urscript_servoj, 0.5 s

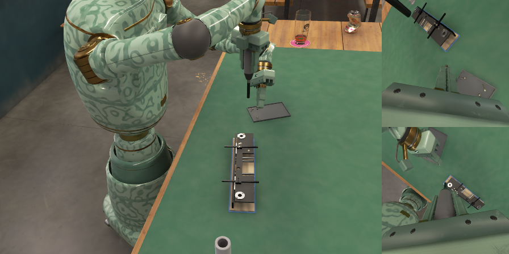R joints 120 13 -98 91 143 -105 49, 473 -13 285, 0 0 -100, 86 -50 0, 33. L joints 46 30 -43 96 101 -86 100, 505 64 85, 5 -69 -72, -55 58 -60, 2. Torso joints 280. Base. Camera 616 -1026 856, -26 74 -62, 96 27 -9
servoj([2.0887, 0.2314, -1.7093, 1.5825, 2.4891, -1.8344, 0.8542]) # right
rq_move(180) # right
servoj([0.8107, 0.5173, -0.7462, 1.6770, 1.7654, -1.4988, 1.7453]) # left
rq_move(251) # left
set_torso([0.280])
set_base([0.000, 0.000, 0.0000])

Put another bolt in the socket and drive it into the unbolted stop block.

servoj([2.0751, 0.1619, -1.7086, 1.5274, 2.4757, -1.8200, 0.8620]) # right
rq_move(253) # right
servoj([0.5854, 0.4937, -0.6017, 1.6858, 2.0130, -1.1941, 1.9775]) # left
rq_move(255) # left
set_base([0.000, 0.000, 0.0001])
